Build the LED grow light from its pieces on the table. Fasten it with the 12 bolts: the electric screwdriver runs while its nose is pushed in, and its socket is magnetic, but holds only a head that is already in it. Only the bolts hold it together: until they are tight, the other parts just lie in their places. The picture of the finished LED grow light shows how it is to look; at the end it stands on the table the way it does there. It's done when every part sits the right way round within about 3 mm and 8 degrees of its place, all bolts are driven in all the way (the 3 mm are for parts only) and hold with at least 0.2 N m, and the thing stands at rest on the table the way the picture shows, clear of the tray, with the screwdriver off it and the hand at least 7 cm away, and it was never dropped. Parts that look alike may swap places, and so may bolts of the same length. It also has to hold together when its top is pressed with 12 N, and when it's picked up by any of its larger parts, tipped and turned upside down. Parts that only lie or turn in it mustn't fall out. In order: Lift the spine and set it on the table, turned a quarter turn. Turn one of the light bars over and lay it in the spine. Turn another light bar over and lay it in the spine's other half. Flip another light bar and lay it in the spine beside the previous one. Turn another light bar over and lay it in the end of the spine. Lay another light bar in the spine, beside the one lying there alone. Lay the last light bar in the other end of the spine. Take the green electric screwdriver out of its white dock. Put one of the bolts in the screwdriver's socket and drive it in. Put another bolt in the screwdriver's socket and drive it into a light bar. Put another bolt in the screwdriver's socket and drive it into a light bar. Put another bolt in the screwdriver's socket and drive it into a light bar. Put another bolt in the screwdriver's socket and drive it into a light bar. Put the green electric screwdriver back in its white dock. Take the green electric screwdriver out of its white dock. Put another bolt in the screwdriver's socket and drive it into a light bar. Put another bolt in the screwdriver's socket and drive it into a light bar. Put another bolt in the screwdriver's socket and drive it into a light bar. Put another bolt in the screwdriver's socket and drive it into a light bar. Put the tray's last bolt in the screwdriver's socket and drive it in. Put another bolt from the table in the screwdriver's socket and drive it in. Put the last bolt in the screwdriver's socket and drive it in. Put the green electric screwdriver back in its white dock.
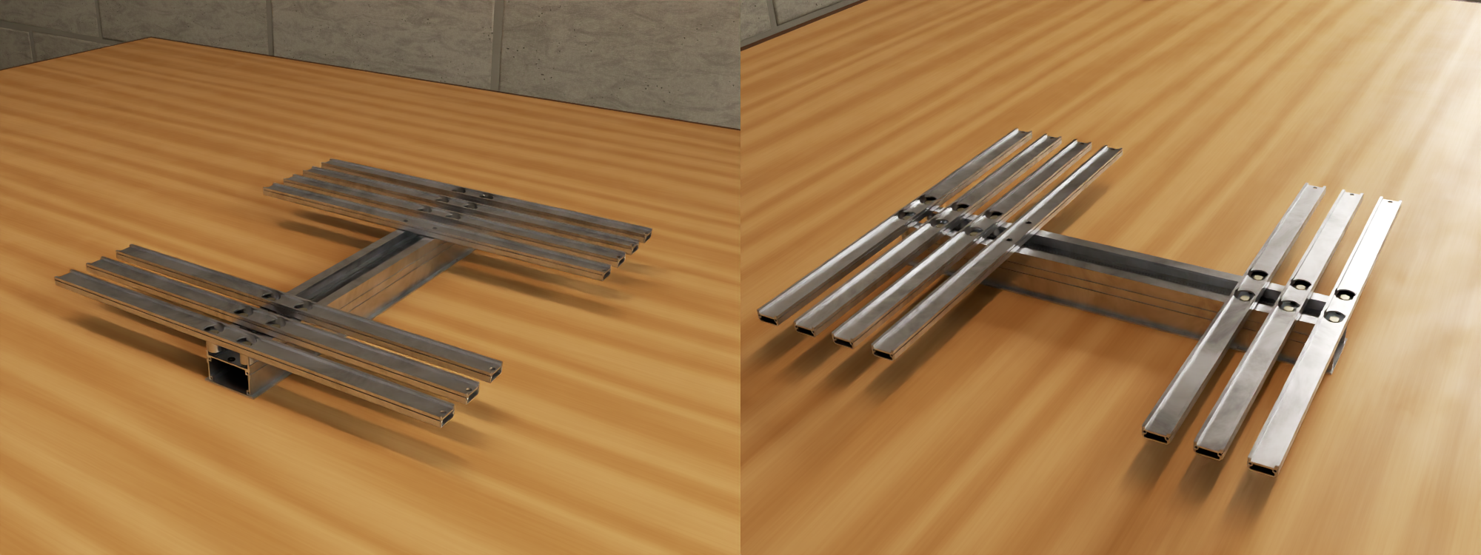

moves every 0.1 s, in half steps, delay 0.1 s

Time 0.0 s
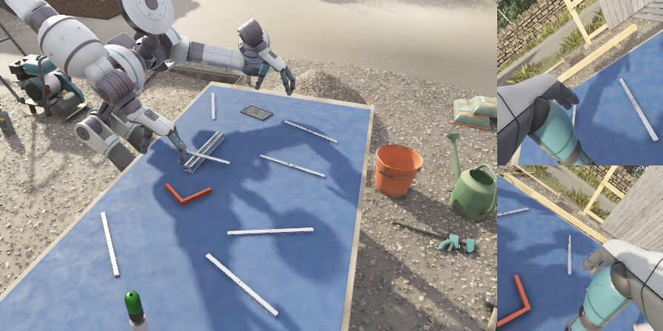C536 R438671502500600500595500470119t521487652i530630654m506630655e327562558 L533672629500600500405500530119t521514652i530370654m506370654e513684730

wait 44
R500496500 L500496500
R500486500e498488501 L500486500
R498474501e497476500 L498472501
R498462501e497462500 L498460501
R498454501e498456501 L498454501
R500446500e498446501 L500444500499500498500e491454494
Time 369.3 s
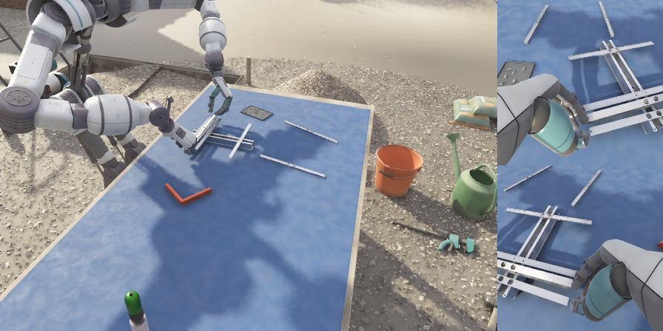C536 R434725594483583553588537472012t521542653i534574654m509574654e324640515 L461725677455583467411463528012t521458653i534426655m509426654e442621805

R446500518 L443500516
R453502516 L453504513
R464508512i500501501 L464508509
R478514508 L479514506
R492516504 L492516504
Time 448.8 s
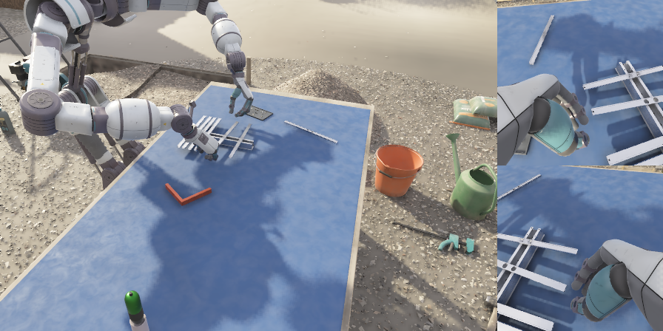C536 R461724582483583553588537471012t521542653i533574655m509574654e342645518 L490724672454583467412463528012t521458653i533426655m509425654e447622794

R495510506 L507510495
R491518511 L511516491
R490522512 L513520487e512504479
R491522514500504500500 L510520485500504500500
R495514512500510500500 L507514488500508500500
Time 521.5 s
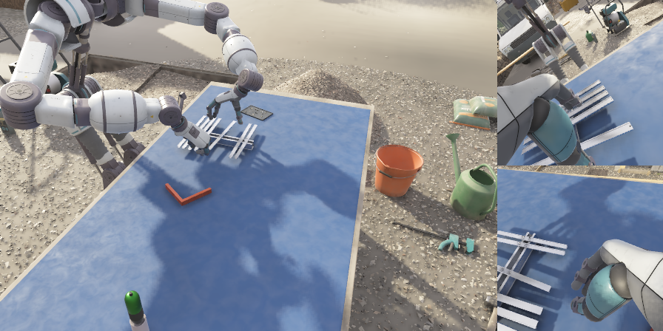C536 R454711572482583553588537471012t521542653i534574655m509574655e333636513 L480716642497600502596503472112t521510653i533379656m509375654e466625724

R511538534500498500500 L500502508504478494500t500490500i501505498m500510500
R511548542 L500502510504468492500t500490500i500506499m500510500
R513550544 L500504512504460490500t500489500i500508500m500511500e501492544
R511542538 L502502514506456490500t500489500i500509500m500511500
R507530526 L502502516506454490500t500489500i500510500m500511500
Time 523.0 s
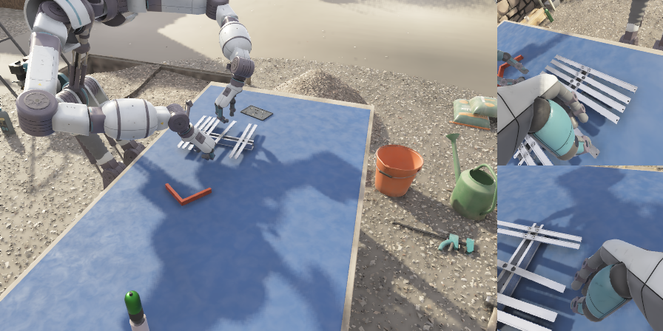C536 R458724583482583553589537472012t521542653i534574655m509574655e340644517 L482719653512596526564472571019t522462653i534422655m509422655e465615753

L504504512504454488500t501490497i499509498m500509498e497470522
L504504514504454490500t502479493i498513496m499513495
L506502514504452492500t503474490i498514495m499514494
L502506516504450496500t501484494i499508497m500507497e496482520
L506504516500446500500t501494498i499503499m500501500
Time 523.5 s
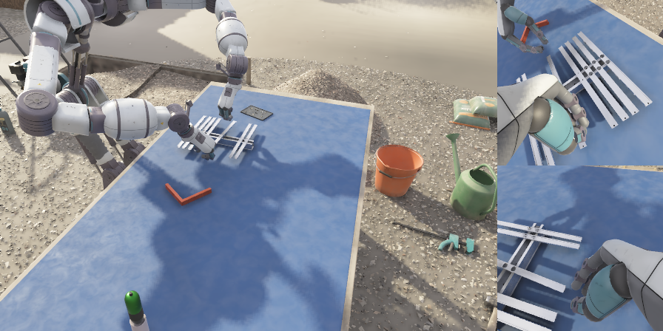C536 R458724583482583553589537472012t521542653i534574655m509574655e340644517 L483720657505593535523465591000t523445648i533433652m508436650e464609757

L508502518496444506500t498513506i501492503m501490505e493490532
L511504522494442510500t499513505m501490504
L511504522492442514500
L509504522490442514500t500504501e485506546
L509504524490440514500
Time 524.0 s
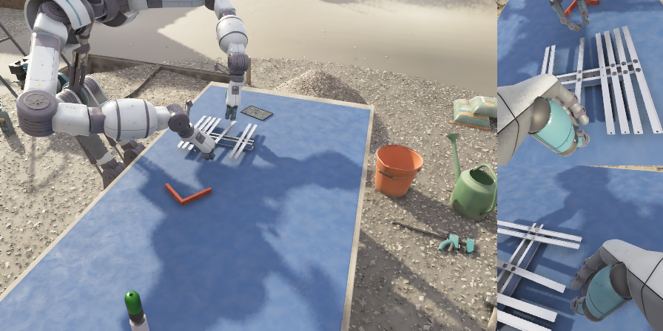C536 R458724583482583553589537472012t521542653i534574655m509574655e340644516 L484721662479594526478470593012t522458653i534426655m509426654e462609767

L509504524490440514500
L507506526492440516500e483502544
L507508524492440516500
L509506524490440514500
L507506524490440514500e481498542
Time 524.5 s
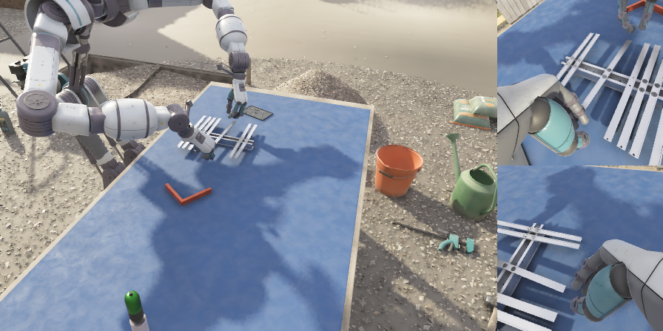C536 R458724583482583553589537472012t521542653i534574655m509574655e340644516 L485722667459591502438470572012t522459653i534426655m509426654e457609778

L505506526490440514500
L505506526492442514500
L503506526492444514500e479502536
L505506522492450514500
L502504518494458510500
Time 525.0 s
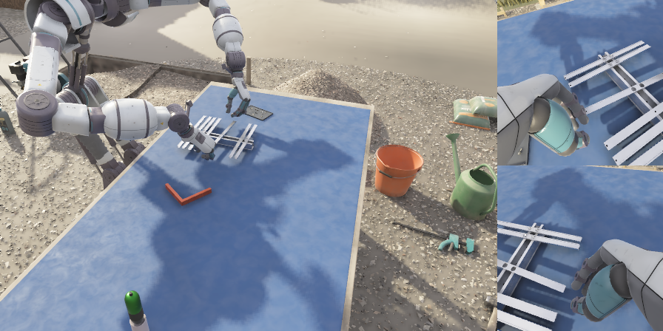C536 R458723583482583553589537472012t521542653i534574655m509574655e340644517 L486723672453584474415465538012t522459653i534426655m509426654e452609788

L498508512496470508500
L500502508498480504500
L502500504498490502500
hold
hold
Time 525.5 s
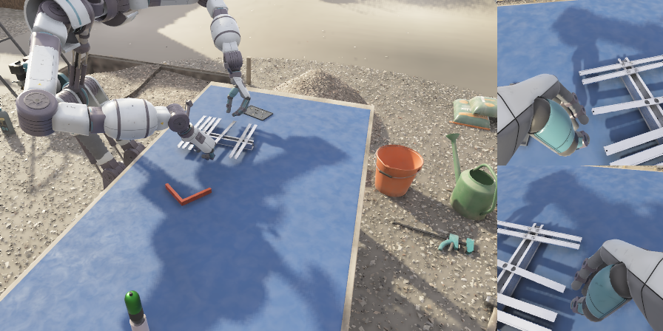C536 R458724583482583553589537472012t521542653i534574655m509574655e340644517 L486724673455583467412463528012t522459653i534426655m509426654e450611791

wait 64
R500502500 L500502498
R498504502 L502504496
R496508506 L506510494e508498486
R492512510 L512516492
R488518512 L516520488500502500500
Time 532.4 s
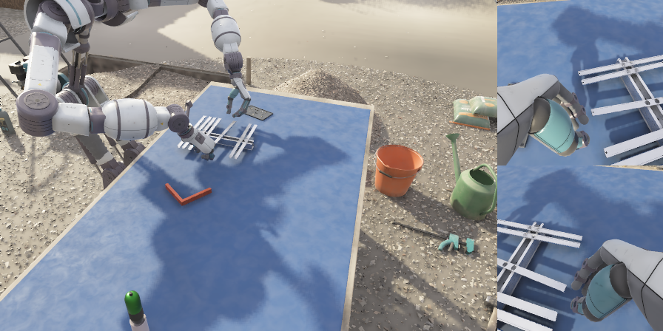C536 R456725584482583553589537472012t521542653i534574655m509574655e339644517 L488726672455583467412463528012t522459653i534426655m509426654e451611789

R486520512500502500500 L512522486500506500500
R490516512500506500500 L508514486500510500500
R494510510500510500500 L504508490500512500500
R496508510500512500500 L502504494500510500500
R500504506500510500500 L500502496
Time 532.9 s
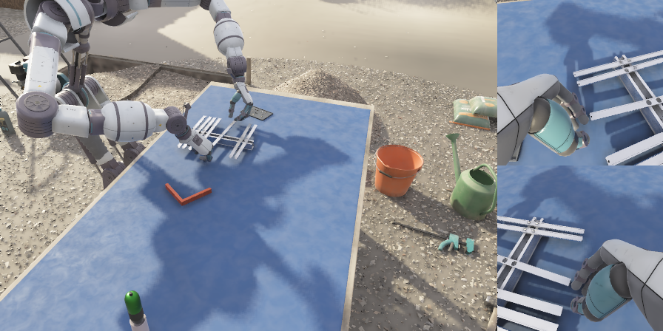C536 R455729587486583554586537466012t521542653i534574655m509574655e338646517 L489729669452582471414462535012t522459653i534426655m509426654e454613784

R500502504500506500500
hold
hold
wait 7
R500500502
R502500504 L498500498
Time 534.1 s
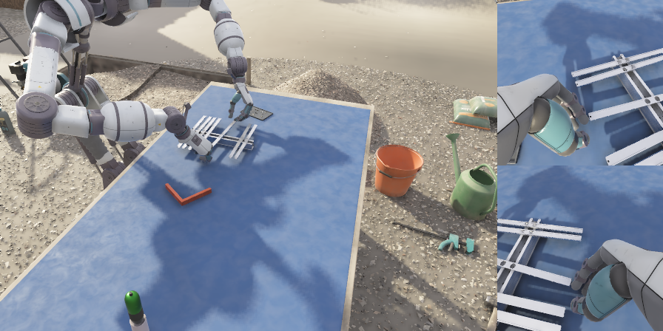C536 R455729587486583555586537465012t521542653i534574655m509574655e338647517 L489729669452582471414462535012t522459653i534426655m509426654e454613784

L498500496
R502500502
R500500502 L500500496
R500500504 L500500496
R500500504 L498500496
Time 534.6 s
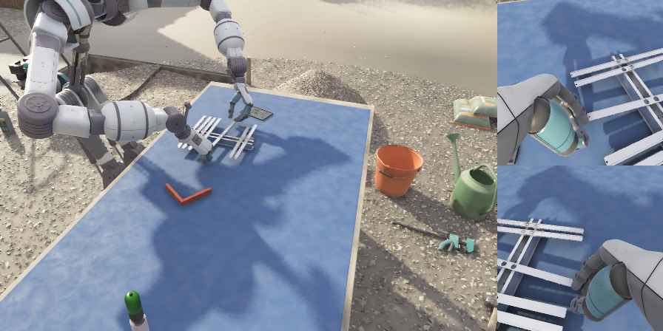C536 R455729588486583555586537465012t521542653i534574655m509574655e338647518 L489729668452582471414462535012t522459653i534426655m509426654e454613784

R502500504 L498500496
R500500500 L500500500
Ri500501500
hold
hold
